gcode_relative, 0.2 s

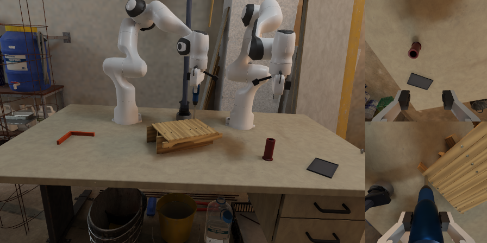R 249 53 264, -1 -1 -100, 97 -26 0, 36. L 441 394 278, 1 2 -100, -95 31 0, 46. Camera 1473 -35 515, -94 2 -33, 0 100 5

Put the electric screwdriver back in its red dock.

T1 G91 G1 X1.0 Y-0.5 Z1.0 A0.0 B0.0 C0.0 S26.9
T2 G91 G1 X4.2 Y-4.1 Z25.0 A3.8 B-1.4 C-9.2 S52.0
